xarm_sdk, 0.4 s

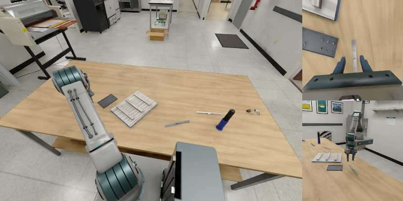R 509 -451 88, 0 1 -100, 15 99 1, 44. Base. Head -80 47. Camera -62 71 786, 12 -67 -73, -98 -17 0
arm.set_servo_cartesian([508.8, -450.8, 87.6, 179.7, 0.1, 171.4])
arm.set_gripper_position(344)
base.move(0.0, 0.0, 0.0)
head.move(-80.0, 46.8)

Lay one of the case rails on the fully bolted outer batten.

arm.set_servo_cartesian([509.0, -450.8, 88.0, 179.7, 0.0, 171.4])
base.move(55.1, 0.0, 0.1)
